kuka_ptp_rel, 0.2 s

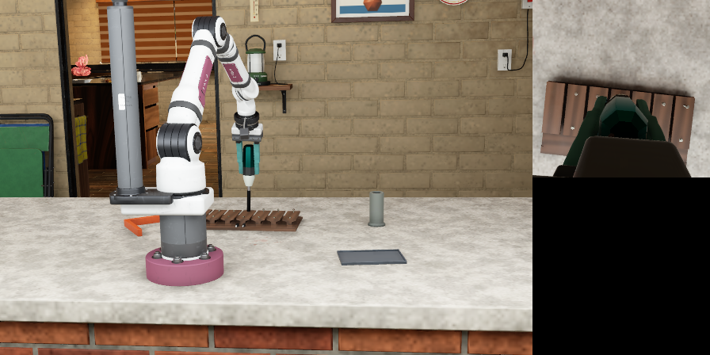R joints 12 33 95 -1 40 -26, 500 -80 146, 32 3 -95, -5 -100 -4, 33. Camera -1460 -347 487, 98 11 -18, 11 -99 -2

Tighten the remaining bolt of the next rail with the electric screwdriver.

PTP_REL {A1 2.87, A2 1.01, A3 -1.48, A4 5.61, A5 2.51, A6 -7.57}
GRIP(0.4)
